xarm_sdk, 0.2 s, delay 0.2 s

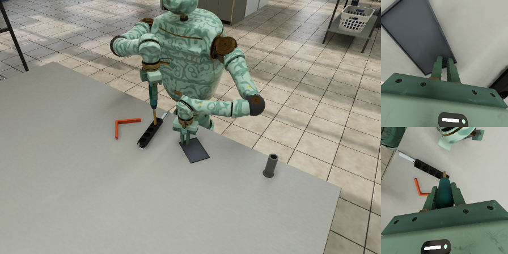R 483 107 281, -1 0 -100, 57 82 0, 32. L 408 220 19, 0 0 -100, 28 -96 0, 13. Base. Camera 1184 724 866, -66 -41 -63, -54 84 3
right.set_servo_cartesian([482.6, 107.1, 280.9, -179.9, -0.4, 145.3])
right.set_gripper_position(247)
left.set_servo_cartesian([407.7, 220.0, 18.9, 179.7, -0.1, 16.5])
left.set_gripper_position(101)
base.move(0.0, 0.0, 0.0)

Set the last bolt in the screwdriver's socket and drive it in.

right.set_servo_cartesian([482.4, 107.1, 281.8, -180.0, -0.4, 145.3])
right.set_gripper_position(170)
left.set_servo_cartesian([410.1, 223.1, 18.1, 179.9, 0.3, 16.5])
left.set_gripper_position(55)
